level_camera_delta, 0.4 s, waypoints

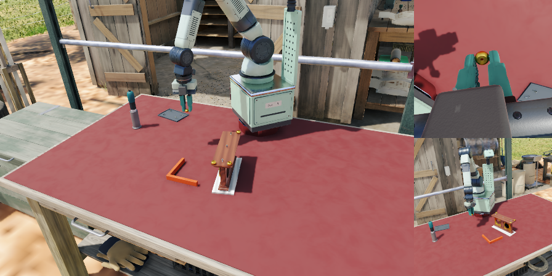R -124 571 1252, 0 100 0, -99 0 16, 17. Camera 760, -3 50 87, 100 7 0

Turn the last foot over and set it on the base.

R620507394500468500497
